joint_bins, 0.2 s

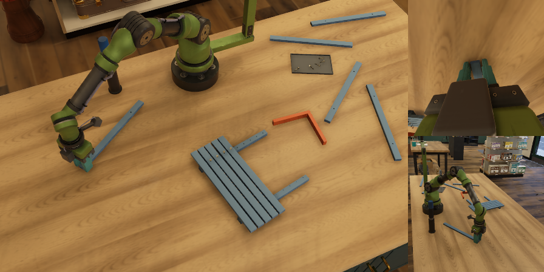R joints 54 50 -15 79 -2 62 -36, 226 -463 14, 1 0 -100, -81 -58 -1, 29. Camera 1026 -385 1171, -53 22 -82, 38 92 -1

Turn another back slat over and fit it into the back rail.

128 128 128 128 128 128 128 71
